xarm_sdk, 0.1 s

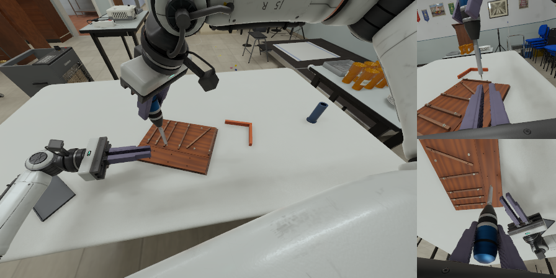R 477 18 257, 41 35 -84, -64 76 0, 38. L 462 76 107, -8 -98 -16, -100 8 0, 12. Base. Head -20 50. Camera 143 -26 491, 60 -22 -77, -34 -94 0
right.set_servo_cartesian([476.6, 18.0, 256.7, -179.8, 32.7, -139.8])
right.set_gripper_position(249)
left.set_servo_cartesian([461.8, 76.5, 107.1, 179.8, -81.0, -94.3])
left.set_gripper_position(78)
base.move(0.0, 0.0, 0.0)
head.move(-19.9, 50.1)

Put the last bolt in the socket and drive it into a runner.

right.set_servo_cartesian([492.7, -26.7, 247.7, -179.8, 32.7, -146.8])
right.set_gripper_position(182)
left.set_servo_cartesian([458.1, 116.8, 112.3, 180.3, -75.3, -93.3])
base.move(0.0, 0.1, 0.0)
